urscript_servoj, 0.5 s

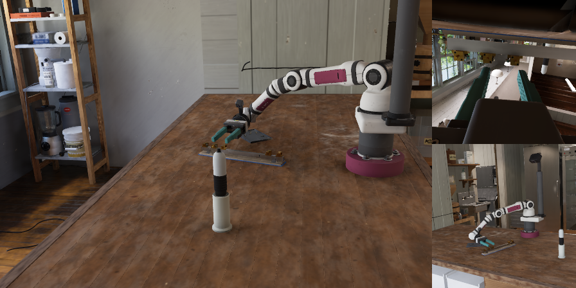R joints 36 92 39 29 123 4, 500 -78 57, 29 95 -12, -96 29 0, 40. Camera 206 1356 516, 20 -93 -31, -98 -20 -4
servoj([0.6220, 1.6136, 0.6747, 0.5110, 2.1523, 0.0626])
rq_move(127)

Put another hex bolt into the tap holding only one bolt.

servoj([0.6249, 1.5043, 0.7774, 0.4839, 2.1361, 0.0396])
rq_move(197)
